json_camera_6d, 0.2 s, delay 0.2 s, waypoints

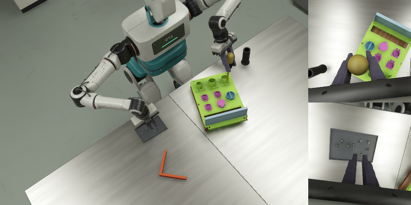R -6 117 1820, 27 39 88, 80 -59 1, 14. L 379 -178 1763, 37 70 61, -66 66 -35, 35. Base. Camera 1663, -14 -52 -85
{"right": {"position": [-0.006, 0.117, 1.820], "rotation": [-0.529, -0.706, 0.471, 0.804, -0.594, 0.013], "gripper": 0.014}, "left": {"position": [0.379, -0.178, 1.763], "rotation": [0.650, 0.275, -0.709, -0.664, 0.660, -0.352], "gripper": 0.035}, "base": [0.000, 0.000, 0.000]}

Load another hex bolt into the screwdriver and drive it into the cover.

{"right": {"position": [-0.053, 0.153, 1.835], "rotation": [-0.803, -0.405, 0.437, 0.566, -0.747, 0.348], "gripper": 0.009}, "left": {"position": [0.396, -0.175, 1.788], "rotation": [0.661, 0.255, -0.706, -0.626, 0.705, -0.332], "gripper": 0.024}, "base": [0.000, 0.000, 0.000]}
